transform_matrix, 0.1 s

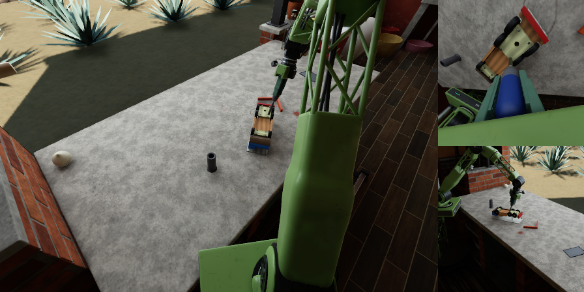R 790 -208 200, -24 25 -94, 57 -75 -34, 32. Base. Head -8 48. Camera 19 184 739, 66 -9 -74, -14 -99 0
matrix: 0.784 0.570 -0.244 0.790 0.619 -0.746 0.247 -0.208 -0.041 -0.345 -0.938 0.200; gripper: 0.032
base: 0.000 0.000 0.000
head: -0.138 0.839

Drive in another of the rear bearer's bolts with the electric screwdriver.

matrix: 0.786 0.581 -0.212 0.800 0.617 -0.760 0.204 -0.203 -0.043 -0.291 -0.956 0.213; gripper: 0.000
head: -0.136 0.838
